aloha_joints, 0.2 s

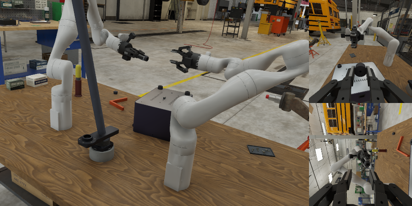R joints -42 62 -74 111 -57 37 41, 471 -21 370, 0 100 0, 0 0 -100, 42. L joints -25 31 -9 113 -67 89 141, 435 152 339, -1 -98 -18, -100 0 7, 27. Camera -730 -706 627, 79 51 -35, 57 -82 10
[-0.435, 0.543, -0.154, 1.973, -1.164, 1.547, 2.454, 0.32, -0.732, 1.083, -1.294, 1.936, -0.997, 0.644, 0.716, 0.49]

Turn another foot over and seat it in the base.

[-0.371, 0.585, -0.222, 1.968, -1.305, 1.513, 2.502, 0.18, -0.733, 1.083, -1.294, 1.936, -0.997, 0.644, 0.716, 0.49]
